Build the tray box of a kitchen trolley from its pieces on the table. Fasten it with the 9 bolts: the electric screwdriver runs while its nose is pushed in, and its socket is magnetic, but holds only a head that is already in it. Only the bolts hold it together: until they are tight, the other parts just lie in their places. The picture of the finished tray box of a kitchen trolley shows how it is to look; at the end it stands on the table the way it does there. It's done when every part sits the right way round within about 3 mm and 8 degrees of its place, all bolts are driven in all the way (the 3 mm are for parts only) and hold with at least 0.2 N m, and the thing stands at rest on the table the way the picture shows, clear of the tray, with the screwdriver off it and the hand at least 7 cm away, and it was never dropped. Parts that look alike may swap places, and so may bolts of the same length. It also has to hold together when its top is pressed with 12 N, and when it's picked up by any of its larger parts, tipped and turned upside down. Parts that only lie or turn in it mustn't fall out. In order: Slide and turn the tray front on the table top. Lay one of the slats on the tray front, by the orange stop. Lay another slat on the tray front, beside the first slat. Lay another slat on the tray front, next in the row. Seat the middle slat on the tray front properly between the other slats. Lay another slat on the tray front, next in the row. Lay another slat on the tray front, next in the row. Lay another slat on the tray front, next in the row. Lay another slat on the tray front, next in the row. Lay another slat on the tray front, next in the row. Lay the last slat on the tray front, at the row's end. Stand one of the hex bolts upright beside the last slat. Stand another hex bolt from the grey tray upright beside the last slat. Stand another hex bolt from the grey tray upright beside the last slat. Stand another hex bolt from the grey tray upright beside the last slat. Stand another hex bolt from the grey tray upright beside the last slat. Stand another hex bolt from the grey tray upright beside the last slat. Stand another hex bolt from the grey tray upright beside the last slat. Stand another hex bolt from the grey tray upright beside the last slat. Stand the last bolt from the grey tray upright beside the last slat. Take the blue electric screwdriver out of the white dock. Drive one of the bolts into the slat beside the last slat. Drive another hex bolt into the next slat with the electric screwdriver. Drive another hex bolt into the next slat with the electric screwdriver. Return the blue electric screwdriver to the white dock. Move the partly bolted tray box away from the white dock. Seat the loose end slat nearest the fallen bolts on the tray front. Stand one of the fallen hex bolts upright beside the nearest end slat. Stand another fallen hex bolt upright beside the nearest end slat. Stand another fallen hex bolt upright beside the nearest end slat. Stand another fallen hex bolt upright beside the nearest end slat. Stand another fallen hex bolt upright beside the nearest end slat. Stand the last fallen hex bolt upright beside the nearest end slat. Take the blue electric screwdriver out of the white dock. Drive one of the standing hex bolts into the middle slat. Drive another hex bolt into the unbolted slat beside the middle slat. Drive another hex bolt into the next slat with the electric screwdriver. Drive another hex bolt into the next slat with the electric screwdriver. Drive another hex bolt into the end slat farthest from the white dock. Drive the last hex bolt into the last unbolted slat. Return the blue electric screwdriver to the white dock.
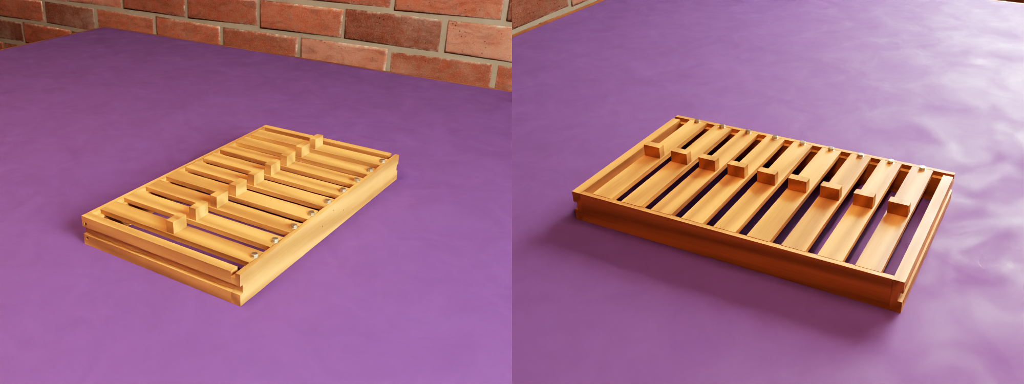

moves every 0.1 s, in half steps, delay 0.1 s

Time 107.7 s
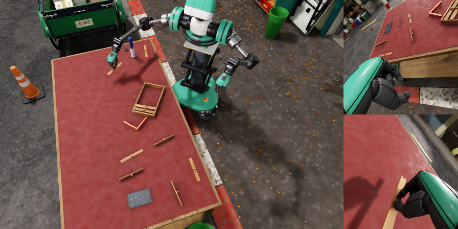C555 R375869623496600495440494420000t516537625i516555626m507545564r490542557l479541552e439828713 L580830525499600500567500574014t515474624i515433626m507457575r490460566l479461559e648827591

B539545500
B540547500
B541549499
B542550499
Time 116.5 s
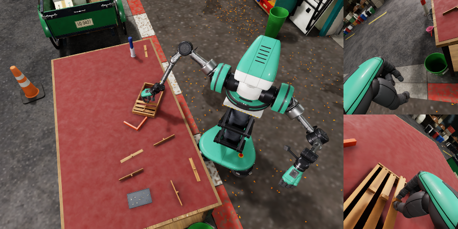C555 R445880541493600501403493525000t515537625i516555626m507545564r490542557l479541552e521774571 L649830362499600500567500574014t515474624i515433626m507457575r490460566l479461559e717826428

R496510500
R500510500
R500508500501500502500
R500506500
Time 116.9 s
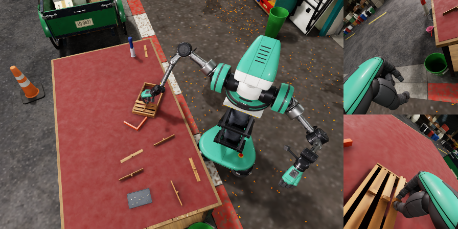C555 R444882540491600502405491530000t515537625i516555626m507545564r490542557l479541552e520776571 L648830362499600500567500574014t515474624i515433626m507457575r490460566l479461559e717826428

R500506500
R501504502
R503502501
R504498500
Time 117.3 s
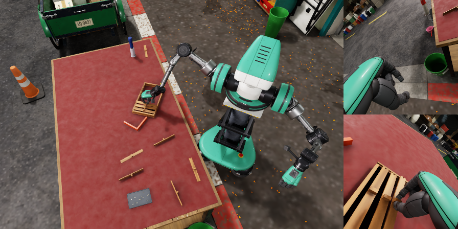C555 R445883541490600502405490530000t515537625i516555626m507545564r490542557l479541552e519777571 L648830362499600500567500574014t515474624i515433626m507457575r490460566l479461559e717826428

R506498499
R504500500
R502502499498500497500
R500504500497500495500t502508498
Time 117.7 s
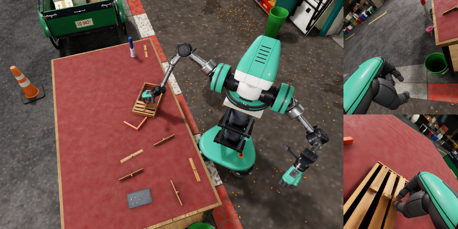C555 R445883540490600502405490530000t515537625i516555626m507545564r490542557l479541552e519777571 L649830362499600500567500574014t515474624i515433626m507457575r490460566l479461559e717826428

R500504500499500494500
R500504500500500496500
hold
R500502500
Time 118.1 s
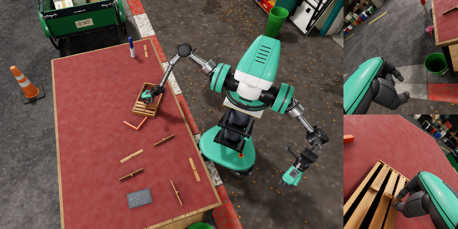C555 R445884540494600501405494530000t516537625i516555626m507545564r490542557l479541552e519777571 L648830362499600500567500574014t515474624i515433626m507457575r490460566l479461559e717826428

R498502501
R498500501
hold
hold
hold
hold
Rt501508497
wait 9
Rt501507498i501493497
Rt500503499i500497499
Rt500499500i500501500
Rt500499500i500501500
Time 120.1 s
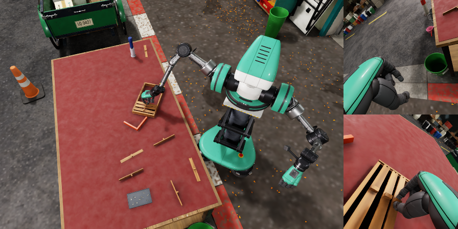C555 R445884540494600501405494530000t515536625i516555626m507545564r490542557l479541552e519777571 L649830362499600500567500574014t515474624i515433626m507457575r490460566l479461559e717826428

Rt500498500i500502500
Rt500498500i499502500
Rt500495500i499505500m500500501
Rt500494500i499505500m500499505r500499502l500499502
Rm500500504r500497504l501497503
Rt500496500m500499506r500499506l500499505
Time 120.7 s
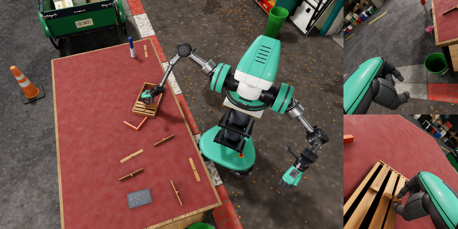C555 R445884540494600501405494530006t515531624i515560626m507545566r490542558l479541553e519777571 L649830362499600500567500574014t515474624i515433626m507457575r490460566l479461559e717826428

Rm500499505l500500504
Rr500501503
Rt499499500m499500502r500500502l500500502
Rt499500500m499500502r500500502
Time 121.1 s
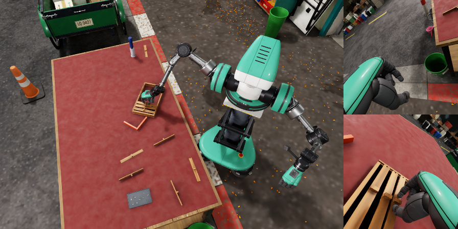C555 R445884540494600501405494530009t515529624i515562626m506543573r490541564l479539558e519777571 L649830362499600500567500574014t515474624i515433626m507457575r490460566l479461559e717826428

hold
Rl500500501
Rt500501500
R500494500
R500486500t500496500i500505499
R500476500
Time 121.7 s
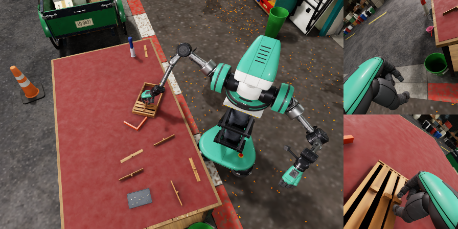C555 R445883540494600501405494530009t515529624i515562626m506543574r490541566l478539560e519777571 L648830362499600500567500574014t515474624i515433626m507457575r490460566l479461559e717827428

R499464498t500498500
R499442498e522460494
R500432500
R501440502
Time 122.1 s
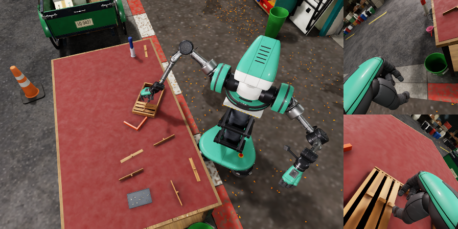C555 R445874540494600501405494530014t515526624i515567625m506543575r490541566l478539560e522772571 L648830362499600500567500574014t515474624i515433626m507457575r490460566l479461559e717827428

R500458500
R500482500
hold
hold
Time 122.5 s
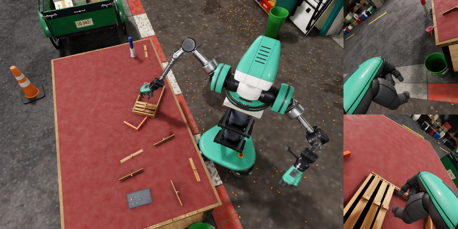C555 R445866540494600501405494530014t515526624i515567625m506543575r490541566l478539560e526766570 L649830362499600500567500574014t515474624i515433626m507457575r490460566l479461559e717827428

R500498500
hold
hold
hold
hold
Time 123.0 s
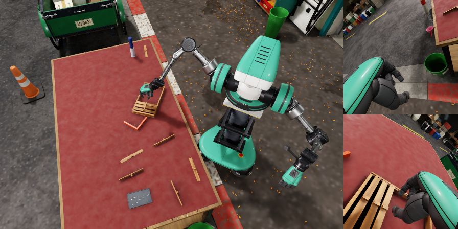C555 R445866540494600501405494530014t515526624i515567625m506543575r490541566l478539560e526766570 L648830362499600500567500574014t515474624i515433626m507457575r490460566l479461559e717827428

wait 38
R499504498i500501500
R498512492499498498500t501505499i500497499m500500498r500500499l500500499
R497526483501496497500t501507499i501495499m500500497r500500497l501500497
R495544475501496497500m500500497
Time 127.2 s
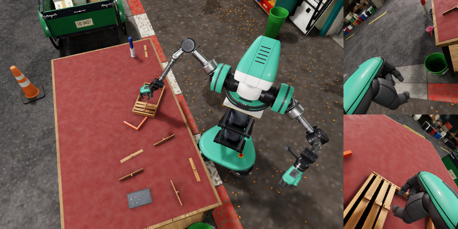C555 R445868539495600500404495529010t515529624i516565624m506543574r490541565l478539559e525767570 L649830362499600500567500574014t515474624i515433626m507457575r490460566l479461559e717827428

R494552473501496497500t500504500i500497500m500500497r500500497l501500497
R494548478501496497500t500503500i500498500m500500497r500500497l500500498
R495538484i500498500m500500497l500500498
R498526492t500494501i499504501m500500502r500500505l500500502
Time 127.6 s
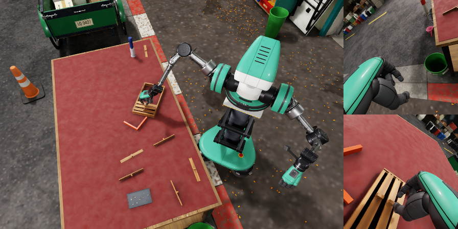C555 R444878534497600501403497526003t516534623i516561624m506543569r491541561l479539555e519774569 L648830362499600500567500574014t515474624i515433626m507457575r490460566l479461559e717827428

R501518497t499494501m500500502l500499503
R501516502m500500502
R501514502m500500502l500500502
R500510500t500499500m500500502
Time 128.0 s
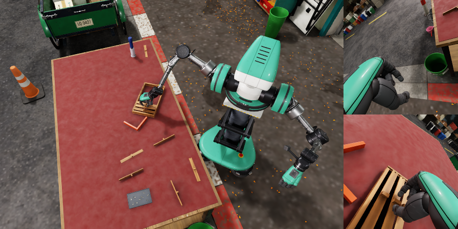C555 R444883533497600501403497526010t515529624i516565625m506543571r491540566l479538558e517778568 L649830362499600500567500574014t515474624i515433626m507457575r490460566l479461559e717827428

R500504500m500500502
Rm500500502
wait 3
Rt500501500i499499500
Rt500504500i500496500
hold
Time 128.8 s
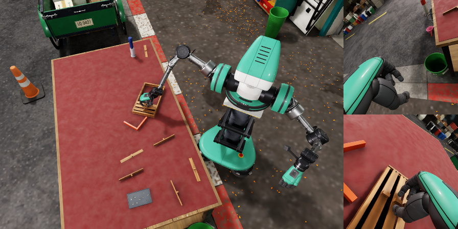C555 R444883533497600501403497526010t515529624i515565625m506543574r491541566l479539559e517779568 L649830362499600500567500574014t515474624i515433626m507457575r490460566l479461559e717827428

Rt500504500i500496500
Rt500504500i500496500
Rt500504500i500496500
Rt500505500i500496500
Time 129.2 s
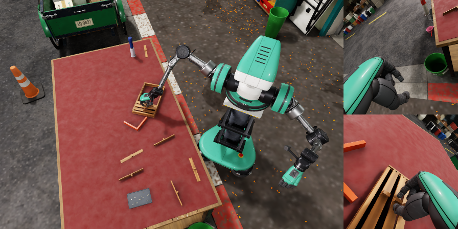C555 R444883533497600501403497526005t515532624i516560625m506543574r491541566l479539559e517779568 L649830362499600500567500574014t515474624i515433626m507457575r490460566l479461559e717827428

Rt500505500i500496500
Rt500506500i500495500
Rt500506500i500500499
Rt500502499i500498499
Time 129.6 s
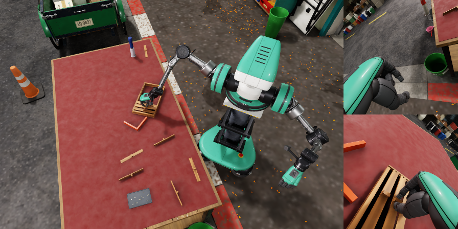C555 R444883533497600501403497526000t515536625i516557626m506543574r491541566l479539559e517779568 L649830362499600500567500574014t515474624i515433626m507457575r490460566l479461559e717827428

Rt501506498i501493498m500500499r500500498
Rt501508497i501490498m500500497r500500497l500500497
Rl501500497
Rm500500497r499500497
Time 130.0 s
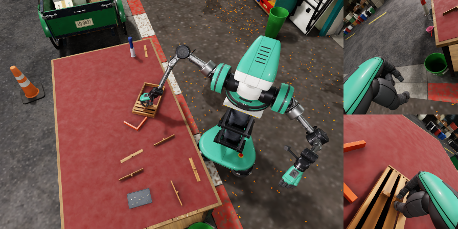C555 R444883533497600501403497526000t515537625i516556626m506543573r491541565l479539558e517779568 L649830362499600500567500574014t515474624i515433626m507457575r490460566l479461559e717827428

Rm500500497r499500497l501501498
R500502500m500500497r500500497l500500498
R500496500m500500497r500500497l500500498
R500490500m500500497l500501498
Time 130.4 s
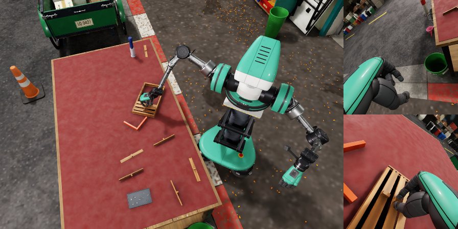C555 R444883533497600501403497526000t515537625i516555626m506544569r490540561l479539555e517779568 L649830362499600500567500574014t515474624i515433626m507457575r490460566l479461559e717827428

R500484500m500500497r500501498
R501482502499500503500r500501498l500501499
R501484502500500504500m500501498l500501499
R500488500r500501499
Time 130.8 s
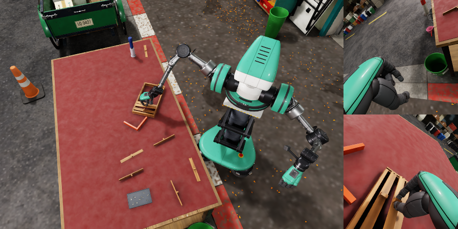C555 R444880533496600501404495526000t515537625i516555626m506544566r490541558l479541553e518777569 L649830362499600500567500574014t515474624i515433626m507457575r490460566l479461559e717827428

hold
hold
hold
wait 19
R500504500500502504500
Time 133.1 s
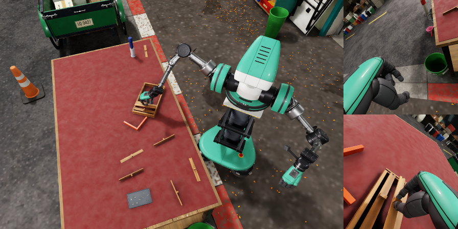C555 R444879533495600501404495526000t515537625i516555626m506545565r490542558l478541552e518776569 L649830362499600500567500574014t515474624i515433626m507457575r490460566l479461559e717827428

R496508498502508511500
R495510496502508511500
R497510499501504506500
R500510500
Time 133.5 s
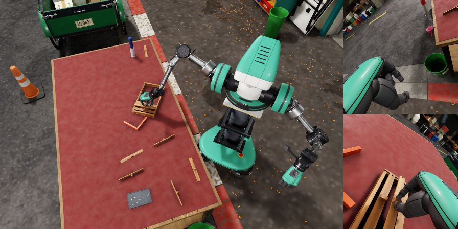C555 R443881533489599502405489530000t515537625i516555626m506545565r490542558l478541552e517779569 L649830362499600500567500574014t515474624i515433626m507457575r490460566l479461559e717827428

R501508502501500502500
R500506500
R502506499
hold
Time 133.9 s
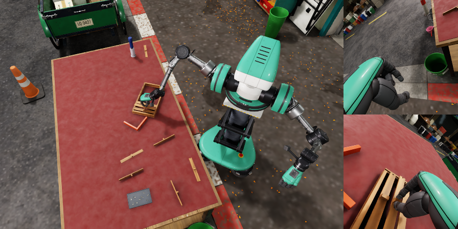C555 R443883533488599503405488530000t515537625i516555626m506545565r490542558l478541552e516780569 L649830362499600500567500574014t515474624i515433626m507457575r490460566l479461559e717827428

R504500500
R506500499t502508498
R506500499
R504500500499500498500
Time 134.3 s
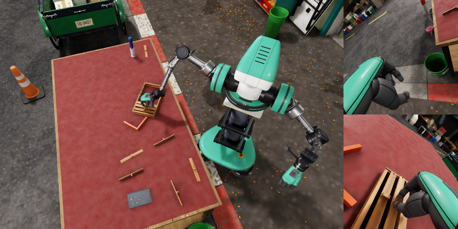C555 R443883533488599503405488530000t515537625i516555626m506545565r490542558l478541552e516780569 L649830362499600500567500574014t515474624i515433626m507457575r490460566l479461559e717827428

R500502500500500496500t500508497i501492497
R498504501499500494500t500506498
R500504500499500494500
R500502500
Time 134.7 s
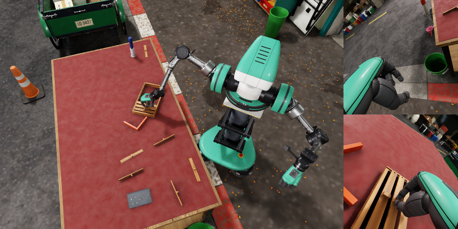C555 R444884533491600502405490530000t515541624i517553625m506545565r490542558l479541552e516780569 L649830362499600500567500574014t515474624i515433626m506457575r490460566l479461559e717827428

R500502500499500498500
hold
R498500501
hold
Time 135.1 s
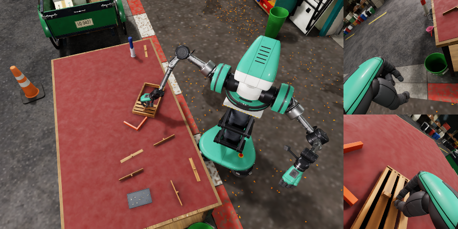C555 R444884533492600502405492530000t515541624i516553625m506545565r490542558l479541552e516781569 L649830362499600500567500574014t515474624i515433626m506457575r490460566l479461559e717827428

hold
hold
hold
hold
hold
Rt501506498
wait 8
Rt501504499i501496499
Rt500501500i500499500
Rt500499500i500501500
Rt500499500i500501500
Rt500498500i500502500
Rt500497500i499503500
Rt500493500i499506500m500500502r500499502l500499502
Rt500492500i499506500m500499505r500499505l500499504
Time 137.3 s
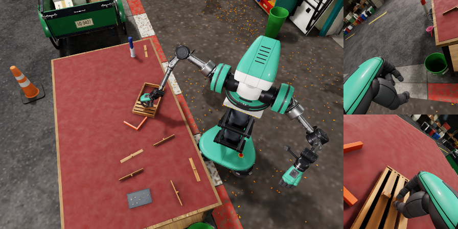C555 R443884533493600502405492530000t515537624i516556625m506545565r490542558l479541552e516781568 L649830362499600500567500574014t515474624i515433626m506457575r490460566l479461559e717827428

Rt500492500m500500504r500499506l500499505
Rt500494500i500503500m500499506r500499505l500499504
Rm500499504r500499503l500499503
Ri500501500m500499503r500500502
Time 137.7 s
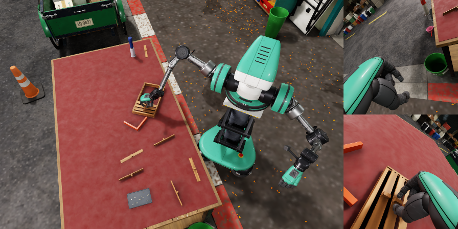C555 R443884533493600502405492530007t515530624i516561625m506544571r490540564l479539558e516781568 L649830362499600500567500574014t515474624i515433626m506457575r490460566l479461559e717827428

Rt499498501m500500502
Rl500500501
hold
Rt499499501
R500498500
R500494500t499497501i499502500
R500484500t499493500i499506500
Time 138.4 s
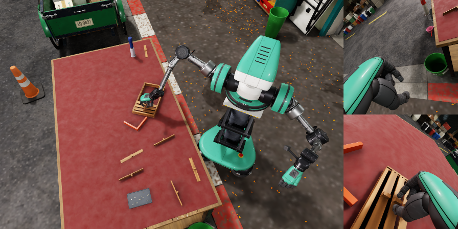C555 R444884533493600502405493530008t515529625i516562625m506543574r490540566l479539560e516780568 L649830362499600500567500574014t515474624i515433626m506457575r490460566l479461559e717827428

R500472500t500497500
R500454500
R500436500
R500434500
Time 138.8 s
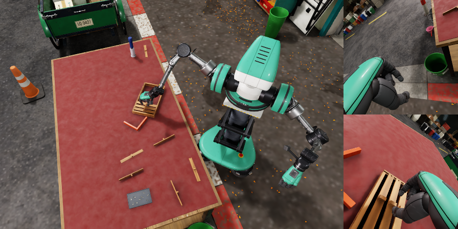C555 R443876533492600502405492530015t514525625i515567625m506543574r490540566l479539560e518777569 L648830362499600500567500574014t515474624i515433626m506457575r490460566l479461559e717827428

R500448500e520464498
R500470500t501501499
R500488500
R500498500
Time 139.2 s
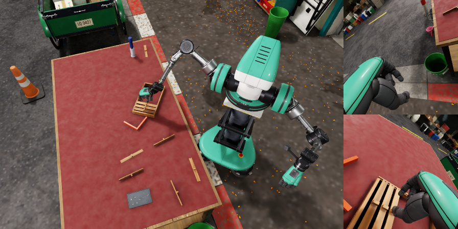C555 R444867533492600502405492530014t515526624i515567625m506543574r490540566l479539560e522769569 L649830362499600500567500574014t515474624i515433626m506457575r490460566l479461559e717827428

hold
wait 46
B500500499
B500499492
B499499480
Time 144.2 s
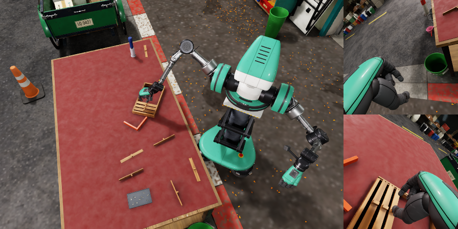C555 R444867533493600502405492530014t515527624i515567625m506543574r490540566l479539560e523769569 L648830362499600500567500574014t515474624i515433626m506457575r490460566l479461559e717827428

B497498465
B496497452
B496495442
B495495434
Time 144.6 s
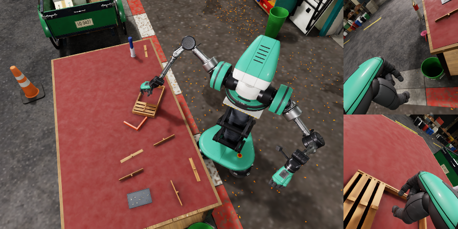C555 R445867552493600503408492539014t515527624i515567625m506543574r490540566l479539560e527769581 L632830362499600500574500567014t515474624i515433626m506457575r490460566l479461559e707827421

B495495428
B495495426
B495495428
B495496433
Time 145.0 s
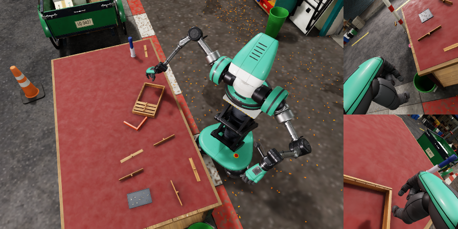C555 R455867594493600504419492557014t515527624i515567625m506543574r490540566l479539560e541769604 L598830368499600501587500550014t515474624i515433626m506457575r490460566l479461559e683827411

B495496441
B496496452
B498497465
B499499479
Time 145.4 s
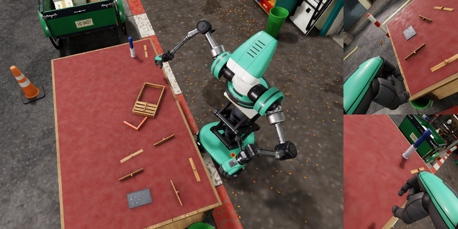C555 R470867627494600505430492571014t515527624i515567625m506543574r490540566l479539560e557769622 L571830380500600501594500534014t515474624i515433626m506457575r490460566l479461559e662827406

hold
hold
hold
hold
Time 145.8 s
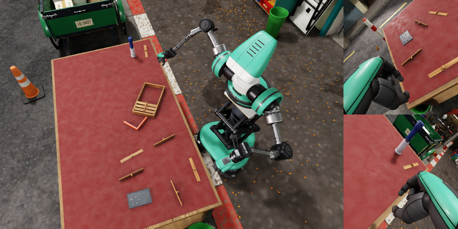C555 R474867633494600505433492574014t515527624i515567625m506543574r490540566l479539560e560769625 L565830382500600501595500530014t515474624i515433626m506457575r490460566l479461559e658827405

hold
hold
hold
hold
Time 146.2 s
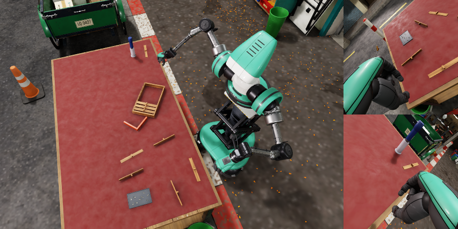C555 R473867633494600505433492574014t515527624i515567625m506543574r490540566l479539560e560769625 L565830382500600501595500531014t515474624i515433626m506457575r490460566l479461559e658827405

hold
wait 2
R500500496
R501500486500496500500
R503500468500492500500
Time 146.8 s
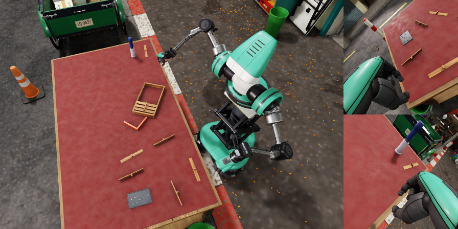C555 R473867632494600505433492574014t515527624i515567625m506543574r490540566l479539560e560769625 L565830382500600501595500531014t515474624i515433626m506457575r490460566l479461559e658827405

R503500445500488500500
R503502425500484500500
R504502407500478500500
R505504398500476500500
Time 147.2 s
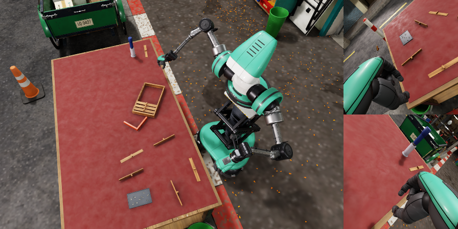C555 R474867621494600505427492567014t515527624i515567625m506543574r490540566l479539560e560770625 L566830382500600501595500531014t515474624i515433626m506457575r490460566l479461559e658827405

R506504395499476498500
R506504395499476498500
R506504395500476500500
R506502395498476501500e472530500
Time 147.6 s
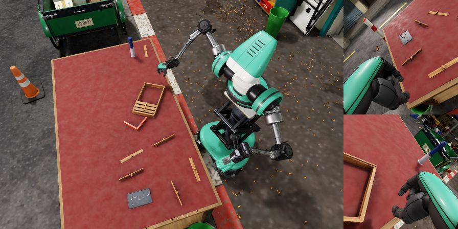C555 R475868599494600504416493553014t515527624i515567625m506543574r490540566l479539560e557773625 L565830382500600501595500531014t515474624i515433626m506457575r490460566l479461559e658827405

R504502396497476499500
R505502393499476498500
R505504393500476500500
R503504394500476500500
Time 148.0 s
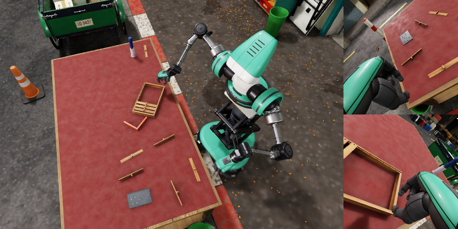C555 R477868576494600503407493537014t515527624i515567625m506543574r490540566l479539560e550783626 L566830382500600501595500531014t515474624i515433626m506457575r490460566l479461559e658827405

R503502397498476501500
R505502400498476501500
R505504400500476500500
R505504398500478500500
